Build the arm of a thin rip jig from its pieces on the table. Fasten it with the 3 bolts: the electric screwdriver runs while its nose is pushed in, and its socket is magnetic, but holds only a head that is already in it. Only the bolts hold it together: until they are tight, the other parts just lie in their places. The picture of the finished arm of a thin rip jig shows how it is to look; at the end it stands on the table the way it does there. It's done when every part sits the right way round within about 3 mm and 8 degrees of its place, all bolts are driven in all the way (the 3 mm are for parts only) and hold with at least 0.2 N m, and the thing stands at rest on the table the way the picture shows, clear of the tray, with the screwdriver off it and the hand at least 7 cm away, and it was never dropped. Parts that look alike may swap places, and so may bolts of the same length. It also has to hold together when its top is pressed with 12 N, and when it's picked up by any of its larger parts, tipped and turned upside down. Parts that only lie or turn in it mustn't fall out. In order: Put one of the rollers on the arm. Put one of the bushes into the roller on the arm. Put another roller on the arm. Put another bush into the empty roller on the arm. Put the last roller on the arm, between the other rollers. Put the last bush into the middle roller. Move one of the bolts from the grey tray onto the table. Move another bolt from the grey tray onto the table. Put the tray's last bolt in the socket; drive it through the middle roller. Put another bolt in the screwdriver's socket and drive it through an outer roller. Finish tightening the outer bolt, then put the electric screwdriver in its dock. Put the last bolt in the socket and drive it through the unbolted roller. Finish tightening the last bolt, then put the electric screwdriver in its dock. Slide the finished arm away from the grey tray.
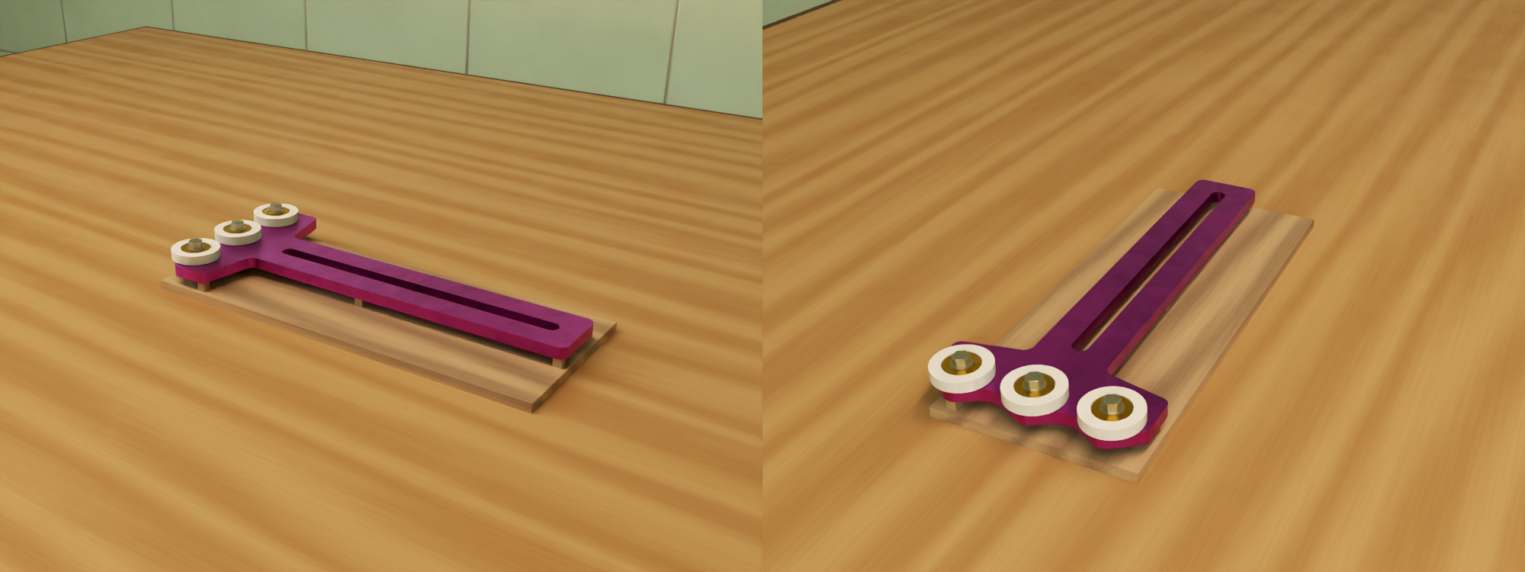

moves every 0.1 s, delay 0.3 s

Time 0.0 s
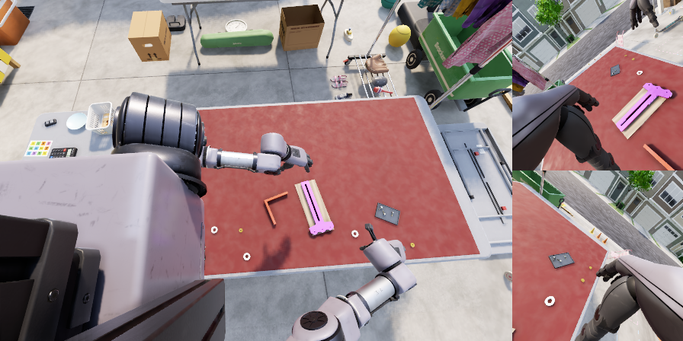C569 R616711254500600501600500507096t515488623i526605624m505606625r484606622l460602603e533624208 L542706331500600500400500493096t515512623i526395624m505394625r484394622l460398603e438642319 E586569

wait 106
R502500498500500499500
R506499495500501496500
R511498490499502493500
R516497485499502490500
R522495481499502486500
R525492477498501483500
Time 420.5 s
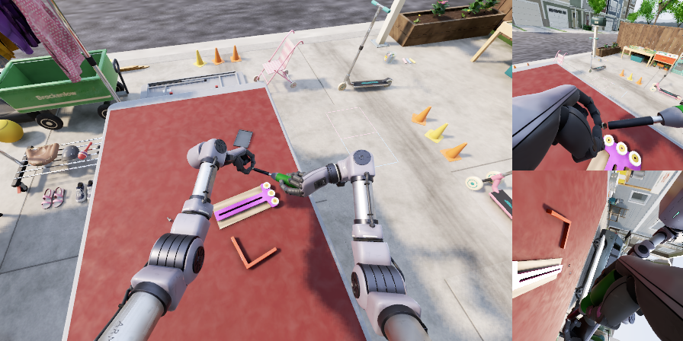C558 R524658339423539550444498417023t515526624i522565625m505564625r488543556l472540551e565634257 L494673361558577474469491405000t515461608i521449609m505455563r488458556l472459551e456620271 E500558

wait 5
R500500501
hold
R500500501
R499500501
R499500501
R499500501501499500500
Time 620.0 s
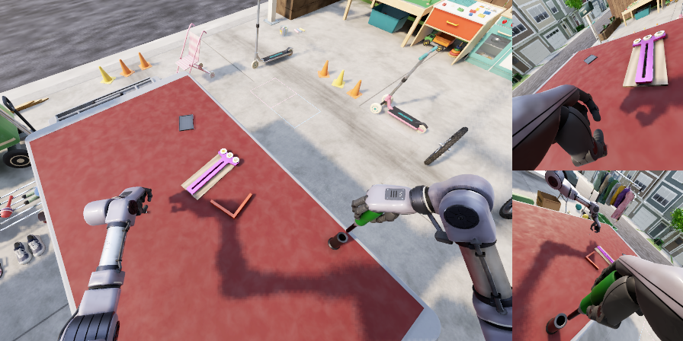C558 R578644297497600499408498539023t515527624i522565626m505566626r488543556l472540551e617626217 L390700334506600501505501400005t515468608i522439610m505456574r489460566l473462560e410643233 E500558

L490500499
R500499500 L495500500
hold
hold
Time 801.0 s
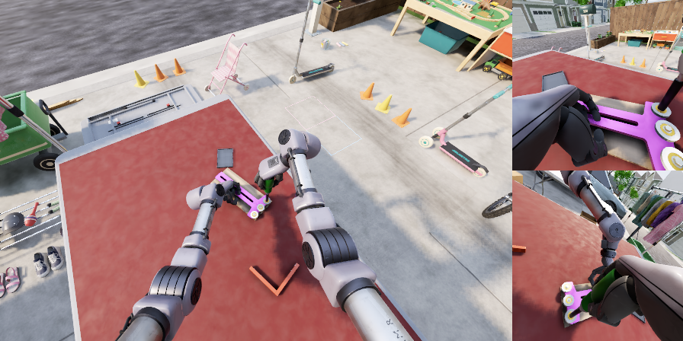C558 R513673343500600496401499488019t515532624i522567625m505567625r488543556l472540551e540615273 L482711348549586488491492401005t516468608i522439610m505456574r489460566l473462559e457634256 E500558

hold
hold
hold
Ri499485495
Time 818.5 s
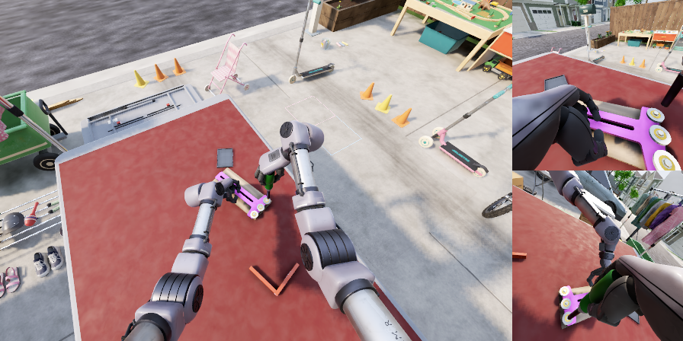C558 R514664343500600496401500488020t515532624i522567626m505567626r488543556l472540551e539616272 L482705348549586488491491401005t516468608i522439610m505456574r489460566l473462559e458637253 E500558

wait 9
R500498500 L500499500
R500497500t502526490 L500497501
R500495500 L500494501
R500491501 L500490501
R500489500i499487496 L500487500
R500489500 L500485500
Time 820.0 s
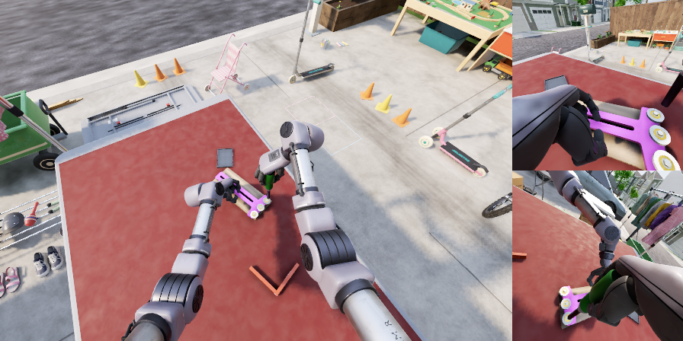C558 R514664343500600496401500488021t515531624i522567626m505566626r488543556l472540551e539616272 L482705348549586488491491401005t516468608i522439610m505456574r489460566l473462559e458637253 E500558

R500490500 L500487500
R500492501t504526490 L500491500
R500494501 L501494501
hold
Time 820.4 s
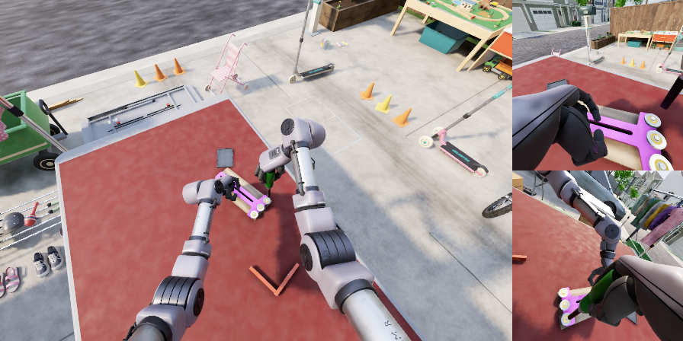C558 R514660343500600496401500488021t515531624i522567625m505567626r488543556l472540551e538616272 L482699348549586488491491401005t516468608i522439610m505456574r489460566l473462559e459638251 E500558

L500499500
hold
hold
hold
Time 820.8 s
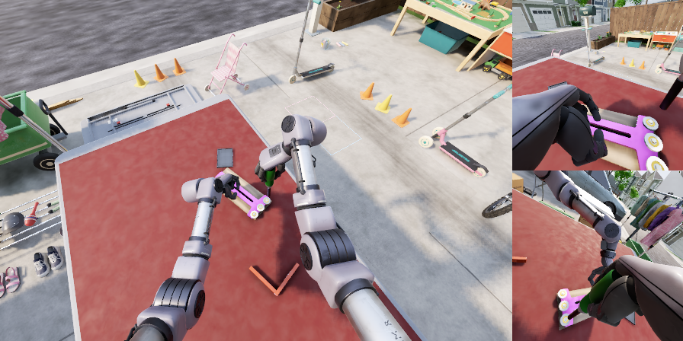C558 R514658343500600496401500488021t515531624i522567625m505566626r488543556l472540551e538615272 L482697348549586488491491401005t516468608i522439610m505456574r489460566l473462559e459638251 E500558

hold
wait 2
B496499500
B487496501
B477492502
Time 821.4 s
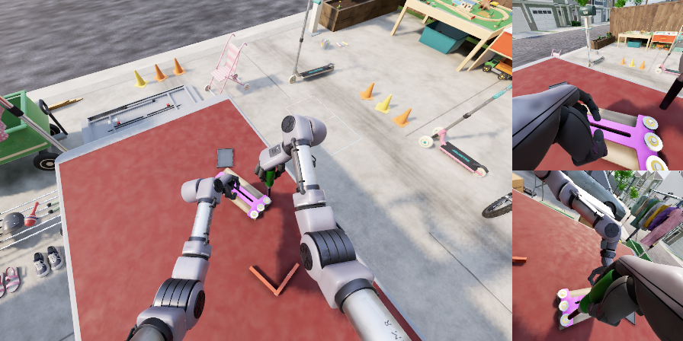C558 R514658343500600496401500488021t515531624i522567625m505566626r488543556l472540551e538615272 L482697348549586488491491401005t516468608i522439610m505456574r489460566l473462559e459638250 E500558

B466488503
B458486503
R500499499 B450483504
B445482504
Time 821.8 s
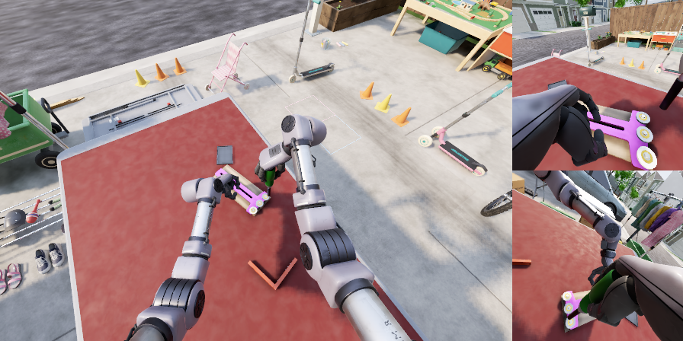C557 R515659342500600496401500489021t515531624i522567625m505566626r488543556l472540551e538616272 L483697347549586487489491401005t516468608i522439610m505456574r489460566l473462559e459639251 E500558

B440480505
B439479505
B438479505
B440480504
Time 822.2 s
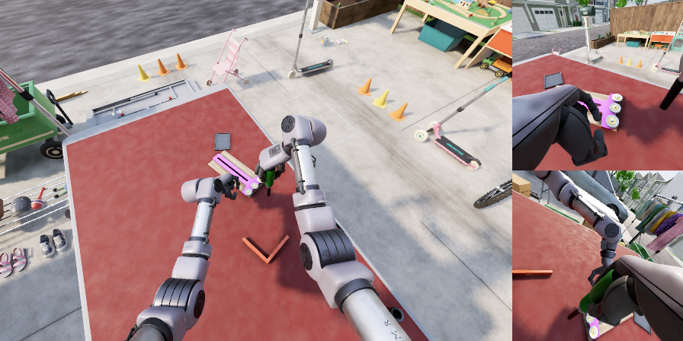C558 R515659341500600496401500488021t515531624i522567625m505566626r488543556l472540551e539617273 L483698346549586488491491401005t516468608i522439610m505456574r489460566l473462559e459640251 E500558

L500500500 B444481504
B449482504
B455485504
B463488503
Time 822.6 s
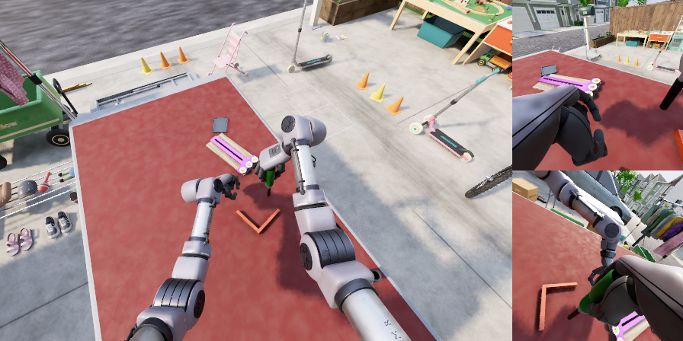C558 R513659340500600496401500488021t515531624i522567625m505566626r488543556l472540551e537616273 L481697345549586488491491401005t516468608i522439610m505456574r489460566l473462559e458639251 E500558

B473491502
L499498504 B483494501
hold
hold
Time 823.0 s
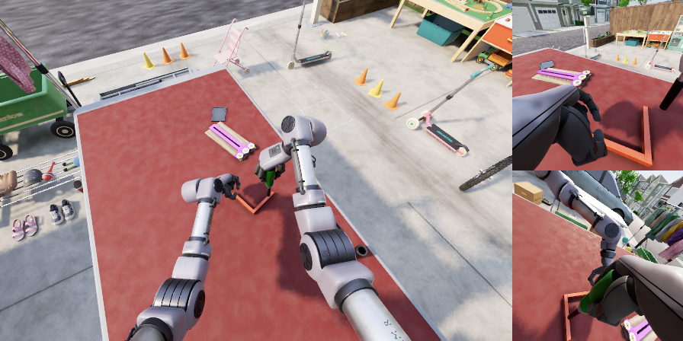C557 R514659343500600496401500489021t515531624i522567625m505566626r488543556l472540551e538616275 L482698348549586487490491401005t516468608i522439610m505456574r489460566l473462559e458639253 E500558

hold
hold
hold
hold
